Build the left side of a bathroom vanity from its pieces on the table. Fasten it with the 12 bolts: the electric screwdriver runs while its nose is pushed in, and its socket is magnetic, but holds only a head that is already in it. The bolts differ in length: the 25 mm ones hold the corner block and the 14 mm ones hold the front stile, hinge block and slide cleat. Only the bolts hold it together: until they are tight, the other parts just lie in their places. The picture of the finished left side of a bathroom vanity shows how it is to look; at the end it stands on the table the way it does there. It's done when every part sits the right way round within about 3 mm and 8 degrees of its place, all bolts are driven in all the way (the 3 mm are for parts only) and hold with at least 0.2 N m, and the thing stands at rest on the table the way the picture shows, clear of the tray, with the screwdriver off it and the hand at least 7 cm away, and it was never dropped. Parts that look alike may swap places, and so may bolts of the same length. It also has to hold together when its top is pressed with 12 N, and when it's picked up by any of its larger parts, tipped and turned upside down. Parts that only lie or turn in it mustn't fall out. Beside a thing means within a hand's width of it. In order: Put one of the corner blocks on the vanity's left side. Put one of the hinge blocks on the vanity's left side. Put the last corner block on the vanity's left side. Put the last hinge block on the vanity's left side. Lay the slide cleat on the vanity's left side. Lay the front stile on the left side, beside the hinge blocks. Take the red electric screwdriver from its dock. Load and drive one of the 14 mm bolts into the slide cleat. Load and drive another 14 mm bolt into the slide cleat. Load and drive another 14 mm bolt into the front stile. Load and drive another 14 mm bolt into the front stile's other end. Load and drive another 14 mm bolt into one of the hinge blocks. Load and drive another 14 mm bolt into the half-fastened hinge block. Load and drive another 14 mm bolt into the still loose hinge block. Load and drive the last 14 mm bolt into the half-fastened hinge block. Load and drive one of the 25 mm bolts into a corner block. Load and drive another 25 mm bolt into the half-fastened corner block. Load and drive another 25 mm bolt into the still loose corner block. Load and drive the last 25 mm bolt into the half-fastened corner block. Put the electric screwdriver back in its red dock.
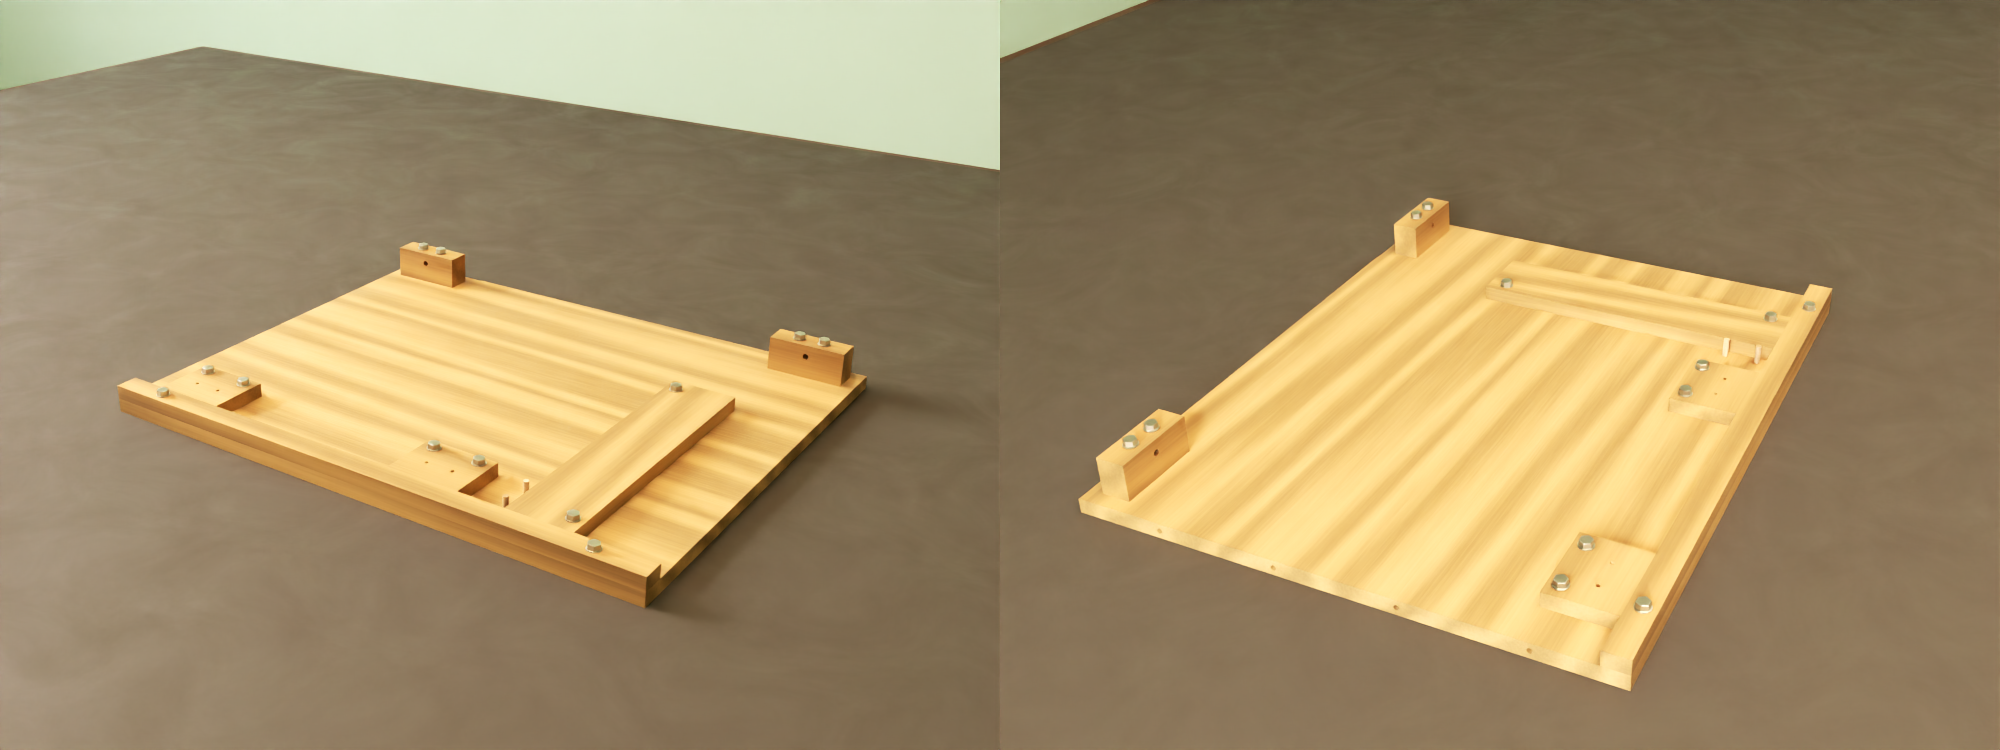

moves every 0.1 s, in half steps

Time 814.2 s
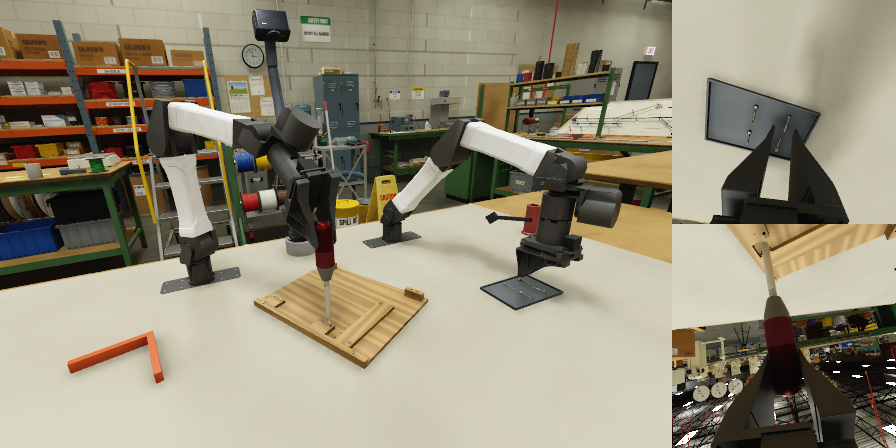C519 R492553373549558435578505562035 L606593413499600499589501546024

hold
hold
hold
L501504502
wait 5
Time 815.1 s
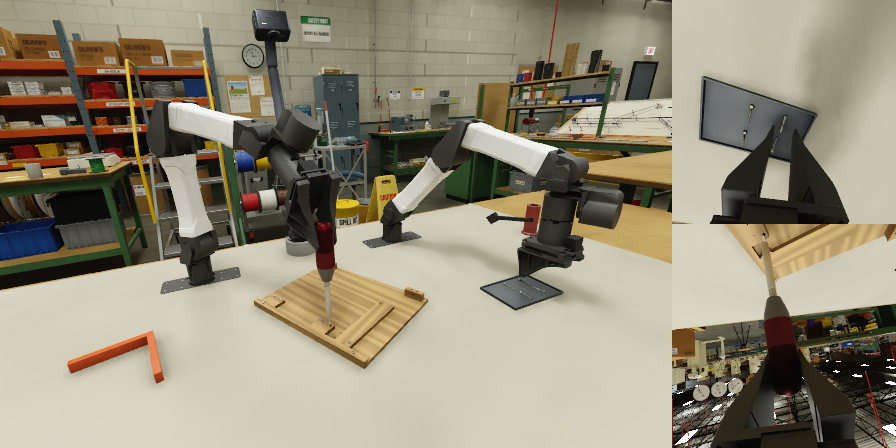C519 R493554373549557434578505562035 L607593413500600500588500547024

hold
hold
hold
hold
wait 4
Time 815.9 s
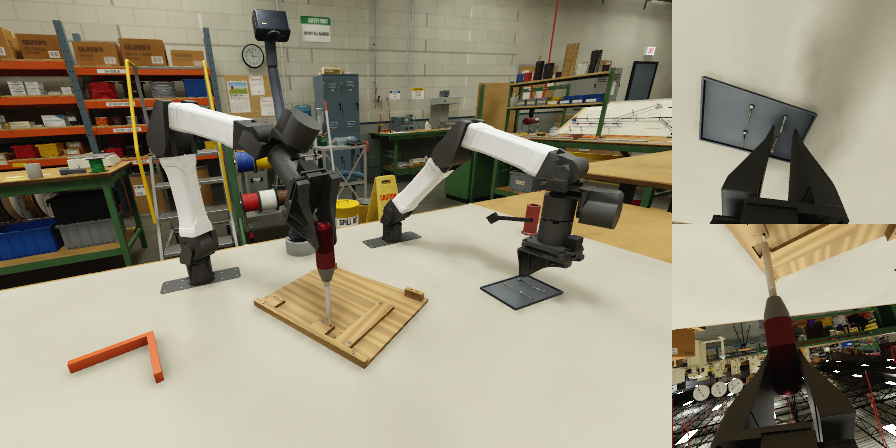C519 R493554373549557434578505562035 L607593413500600500588500547024

hold
hold
hold
hold
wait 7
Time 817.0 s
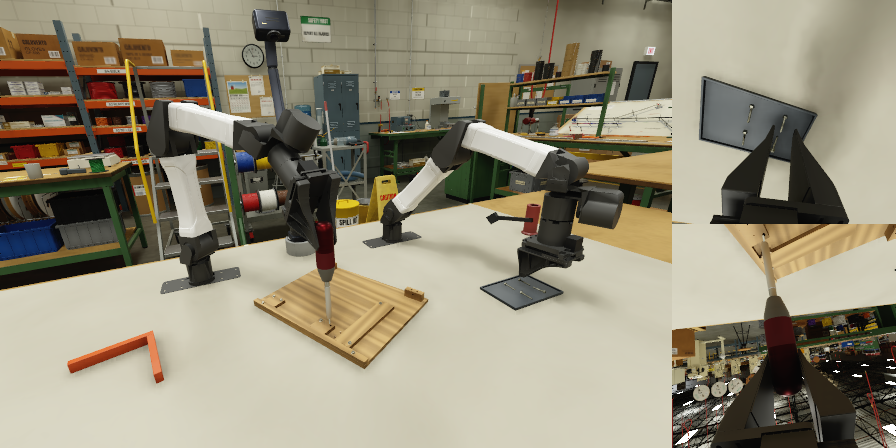C519 R493554373549557434578505562035 L607593413500600500588500547024

hold
hold
hold
hold
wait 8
